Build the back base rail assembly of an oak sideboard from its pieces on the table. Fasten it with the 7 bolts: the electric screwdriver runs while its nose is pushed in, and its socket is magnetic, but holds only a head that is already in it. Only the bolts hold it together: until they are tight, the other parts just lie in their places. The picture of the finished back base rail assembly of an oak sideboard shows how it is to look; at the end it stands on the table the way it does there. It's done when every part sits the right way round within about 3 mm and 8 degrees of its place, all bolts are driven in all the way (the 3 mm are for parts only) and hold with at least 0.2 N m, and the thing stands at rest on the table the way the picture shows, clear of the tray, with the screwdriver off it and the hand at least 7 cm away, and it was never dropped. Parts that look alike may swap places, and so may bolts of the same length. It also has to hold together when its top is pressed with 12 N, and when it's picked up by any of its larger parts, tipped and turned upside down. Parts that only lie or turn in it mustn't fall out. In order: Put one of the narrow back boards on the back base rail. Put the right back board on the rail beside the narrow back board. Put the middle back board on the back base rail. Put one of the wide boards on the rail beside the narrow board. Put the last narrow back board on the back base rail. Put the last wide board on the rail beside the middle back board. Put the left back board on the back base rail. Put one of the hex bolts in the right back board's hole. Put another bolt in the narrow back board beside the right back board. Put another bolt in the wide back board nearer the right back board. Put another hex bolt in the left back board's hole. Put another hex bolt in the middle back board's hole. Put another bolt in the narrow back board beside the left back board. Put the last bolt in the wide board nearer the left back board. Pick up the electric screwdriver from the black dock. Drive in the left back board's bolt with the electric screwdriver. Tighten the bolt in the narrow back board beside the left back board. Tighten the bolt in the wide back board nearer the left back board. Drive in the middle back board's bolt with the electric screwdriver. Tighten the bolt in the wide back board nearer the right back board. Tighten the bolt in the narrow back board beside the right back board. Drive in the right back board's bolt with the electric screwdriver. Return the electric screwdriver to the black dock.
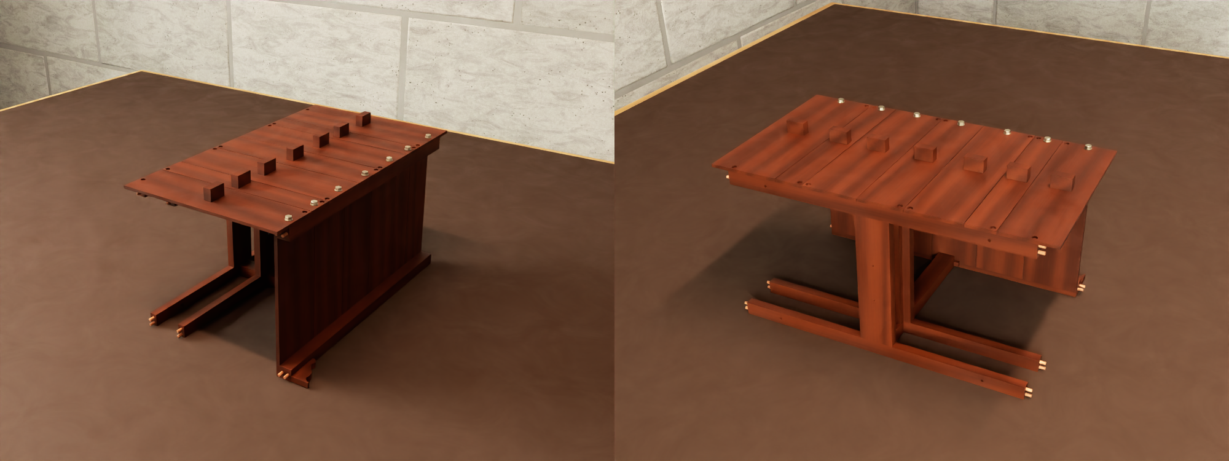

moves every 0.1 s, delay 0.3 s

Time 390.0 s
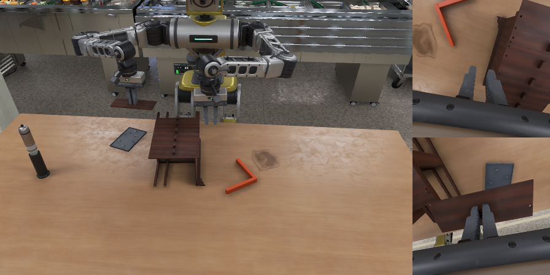C538 R434671529500600500401500514007e377629571 L505670491501600499400501499020e569628519

R550499499500494500500
R549500499500494499500
R542504499500495499500
R532508499500496499500
R522511500
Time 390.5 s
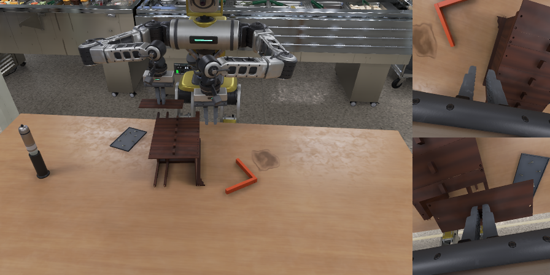C538 R459672529499600500400499504007e389629553 L505670491501600499400501499020e569628519

R512513501500499500500
R504513500
R501509500
R500505500
hold
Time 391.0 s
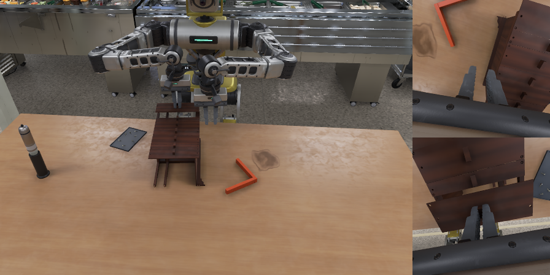C538 R472678529500600500400500499007e402632542 L505670491501600499400501499020e569628519

hold
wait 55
R500502500
R499504500
R500505499
R500505499
